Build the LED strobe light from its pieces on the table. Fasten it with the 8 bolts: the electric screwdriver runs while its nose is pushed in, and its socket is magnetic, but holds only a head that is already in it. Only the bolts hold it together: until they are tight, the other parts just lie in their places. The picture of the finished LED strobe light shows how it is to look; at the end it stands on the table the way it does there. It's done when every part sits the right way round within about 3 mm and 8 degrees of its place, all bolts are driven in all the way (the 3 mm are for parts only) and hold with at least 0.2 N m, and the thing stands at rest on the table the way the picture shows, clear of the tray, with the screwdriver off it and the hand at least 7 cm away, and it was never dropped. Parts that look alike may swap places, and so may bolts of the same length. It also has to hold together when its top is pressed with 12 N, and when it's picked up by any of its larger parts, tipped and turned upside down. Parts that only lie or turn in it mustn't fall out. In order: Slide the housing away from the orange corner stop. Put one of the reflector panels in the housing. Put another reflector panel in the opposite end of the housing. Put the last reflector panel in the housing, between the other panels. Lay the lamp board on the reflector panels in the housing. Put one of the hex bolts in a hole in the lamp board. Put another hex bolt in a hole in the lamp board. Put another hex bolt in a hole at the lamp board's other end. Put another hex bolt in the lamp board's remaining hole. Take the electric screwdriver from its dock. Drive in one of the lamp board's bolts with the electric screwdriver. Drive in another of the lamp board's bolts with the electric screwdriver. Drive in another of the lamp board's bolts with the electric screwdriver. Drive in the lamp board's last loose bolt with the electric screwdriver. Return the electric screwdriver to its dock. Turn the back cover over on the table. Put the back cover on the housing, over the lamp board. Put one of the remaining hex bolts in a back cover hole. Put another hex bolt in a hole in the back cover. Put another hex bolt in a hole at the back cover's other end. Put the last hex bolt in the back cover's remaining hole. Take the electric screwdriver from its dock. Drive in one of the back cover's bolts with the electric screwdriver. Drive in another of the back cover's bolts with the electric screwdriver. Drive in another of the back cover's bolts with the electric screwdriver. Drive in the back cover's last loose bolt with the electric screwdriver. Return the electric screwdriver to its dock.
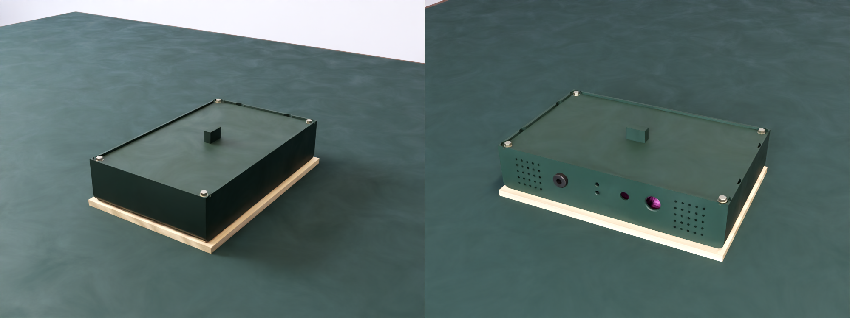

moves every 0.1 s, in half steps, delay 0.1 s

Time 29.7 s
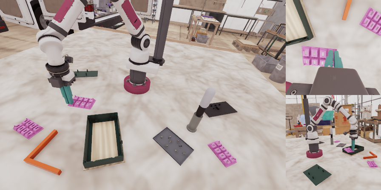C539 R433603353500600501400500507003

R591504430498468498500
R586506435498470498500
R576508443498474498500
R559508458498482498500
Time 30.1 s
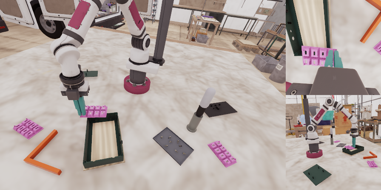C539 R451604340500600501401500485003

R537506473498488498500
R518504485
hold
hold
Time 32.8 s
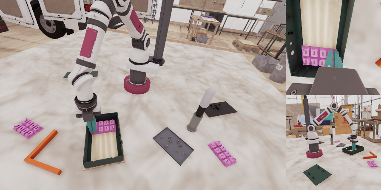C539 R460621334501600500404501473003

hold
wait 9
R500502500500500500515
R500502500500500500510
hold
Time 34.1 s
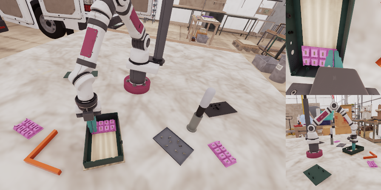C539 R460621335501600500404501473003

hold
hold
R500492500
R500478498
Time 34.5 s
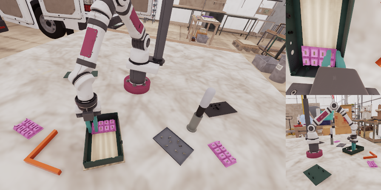C539 R460621335501600500404501473013

R500464498
R500456498
R500462500
R502474500
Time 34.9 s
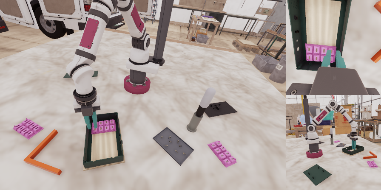C539 R460613334501600500404501473013

R502488502
hold
hold
hold
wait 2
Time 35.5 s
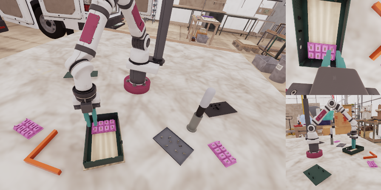C539 R460611334501600500404501473013

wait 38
R498500500500500500503
R488496499500502500500
R476492499500506500500
R451488501500514500500
R427486504500520502500
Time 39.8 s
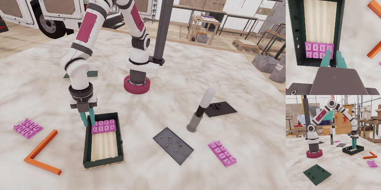C539 R454609334501600500402501478016

R408488508500524502500
R395490514500528502500
R387490518500530500500
R389490519500530502500
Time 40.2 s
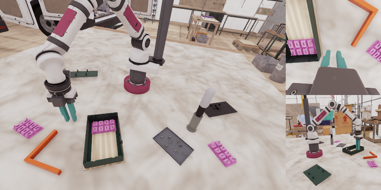C539 R437607336501600500400501494016

R389494519500530502500
R391502519500530502500
R394512517500528502500
R398518516500528502500
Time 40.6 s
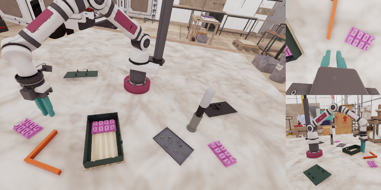C539 R414607340502600499401502515016

R405520514499526504500
R416520510501524504500
R426520508502520502500
R435520508500518502500
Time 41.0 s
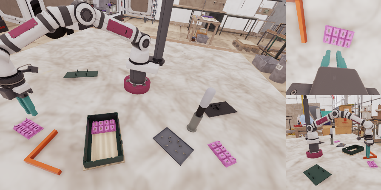C539 R394611343501600500406501534016

R447518507500514502500
R462514506500510502500
R477510503500508502500
R485506503
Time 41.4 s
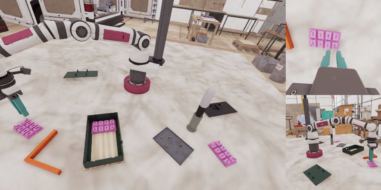C539 R387614344501600500409501541016

R492502500500502500500
hold
R500500500
hold
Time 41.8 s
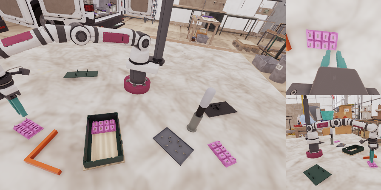C539 R385614344501600500410501543016

R500500500
hold
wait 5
R500504500
R500510502
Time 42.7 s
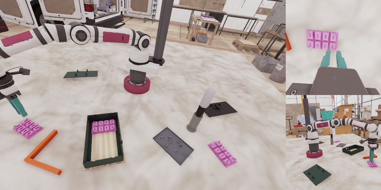C539 R385614344501600500410501543016

R499520504
R499530504
R500534502
R500528502
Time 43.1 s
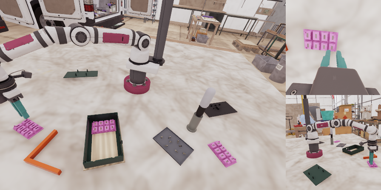C539 R385619345501600500410501543016

R500518502
R498510500
R498506498
hold
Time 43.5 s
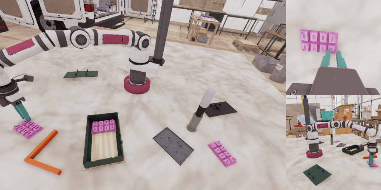C539 R385623345501600500410501543016

hold
R500500500500502500484
hold
hold
hold
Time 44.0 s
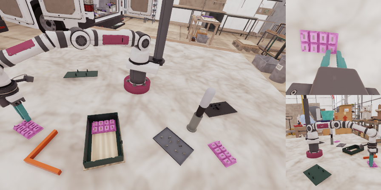C539 R385623345501600500410501543013

hold
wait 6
R500496500
R502492500
R509482498500498500500
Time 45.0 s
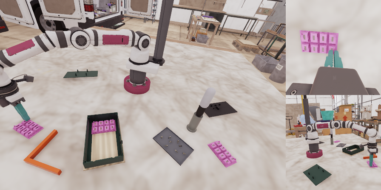C539 R385623345501600500410501544003

R516474493500496500500
R529466488500492500500
R545460481500488498500
R564460477500484498500
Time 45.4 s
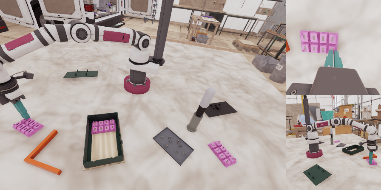C539 R389617343500600500408500540003

R579464475502480498500
R590468471502476498500
R597472468500476498500
R602476465500474498500
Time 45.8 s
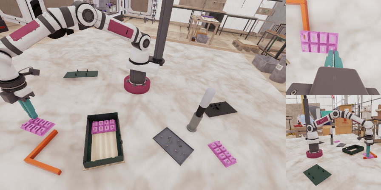C539 R406609338500600500403500526003

R604478464501474496500
R605482460501474496500
R604488457500474498500
R602492457500474498500
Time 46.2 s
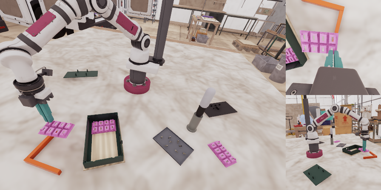C539 R424606331500600501401500510003

R601492461498474498500
R600496463498474498500
R601502461500474498500
R592506463500476498500
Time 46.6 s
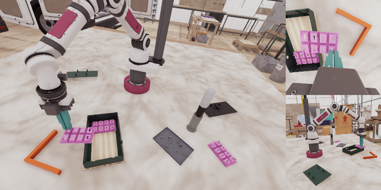C539 R445604323500600500400500492003

R583506469498480498500
R564506477498486498500
R540504484500490498500
R521502490
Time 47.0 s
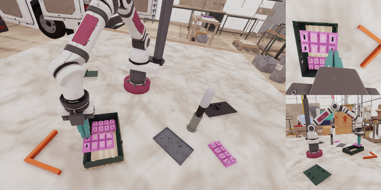C539 R462605317500600501403500478003

hold
hold
hold
hold
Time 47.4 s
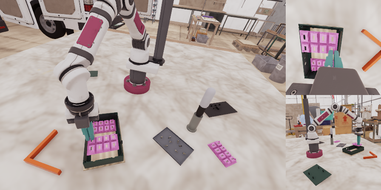C539 R464606316501600501403501475003

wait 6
R500504500
R502512500
R502524500
R502538502500502500500
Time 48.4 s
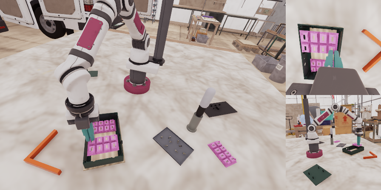C539 R464608316501600501403501475003

R500544502
R500542500498502500500
R500536498
R500530498
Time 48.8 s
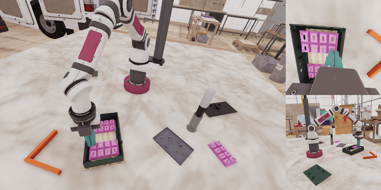C539 R464616316501600501403501477003

R501522496
R501516496
R501510496
R501506496
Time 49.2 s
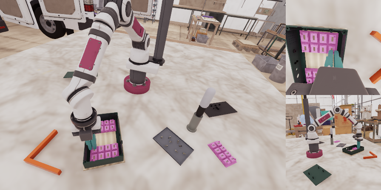C539 R465620316501600501403501477003

R501502496
R500502498
hold
hold
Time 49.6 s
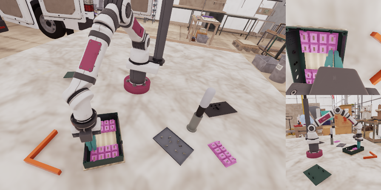C539 R465621315501600501403501477003

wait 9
R500502500500500502514
R500502500500500502510
R500502500
hold
R500494500
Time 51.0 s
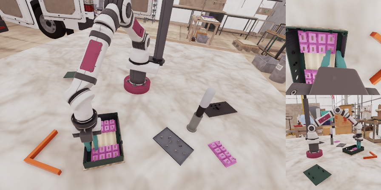C539 R465621315500600500403500477013

R498484500
R498470500498500500500
R500456500
R502454500
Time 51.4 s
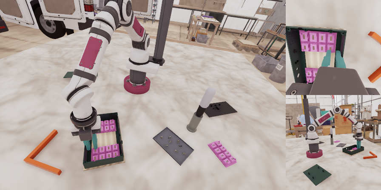C539 R464618315500600500403500477013

R502464500
R502478500502500500500
hold
hold
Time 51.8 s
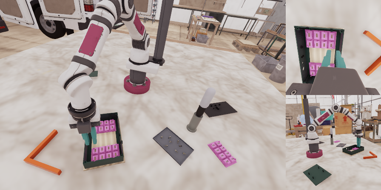C539 R465610315500600500403500477013

hold
hold
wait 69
R500504500
R502514500
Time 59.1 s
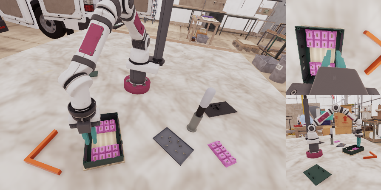C539 R465610315500600500403500477013

R502526502500498498500
R503536503
R504538501500498500500
R502536498
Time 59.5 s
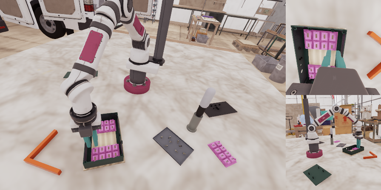C539 R466617315501600501403501476013

R500526498
R498516498
hold
hold
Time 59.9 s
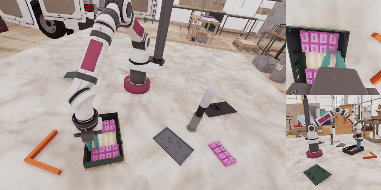C539 R465621315501600501403501475013

R500500500500498500487
hold
hold
hold
hold
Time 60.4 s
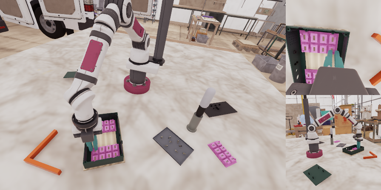C539 R465621315501600501403501475003

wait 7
R498498500
R496496501
R494494501
R494496499
R497500497
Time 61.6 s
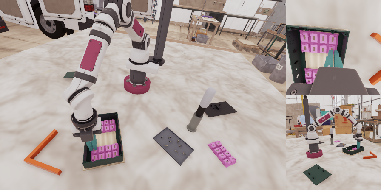C539 R465620315501600501403501475003

R498504500
R500504500
R500504498
hold
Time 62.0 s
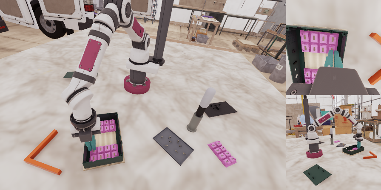C539 R464620315501600501403501475003

R500504498
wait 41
R500502498
R500500500
hold
R500500500500500500514
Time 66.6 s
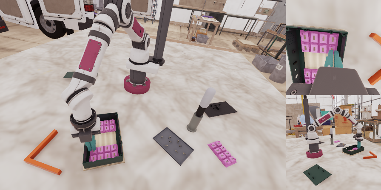C539 R464620315501600501403501475003

R500500498500500500509
hold
R500500500
hold
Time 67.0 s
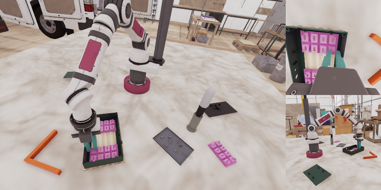C539 R464620314501600501403501475012

R500490500
R500478498
R500462498
R500452498
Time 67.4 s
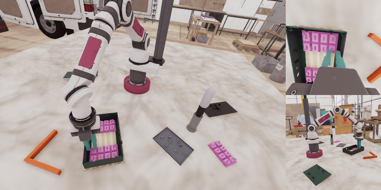C539 R464618314501600501403501475012

R502460500
R502472502
R502486502
hold
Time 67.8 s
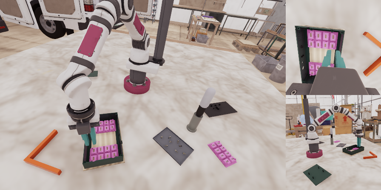C539 R465610314501600500403501475012

hold
hold
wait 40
R506496499500496500504
R518490502500492500500
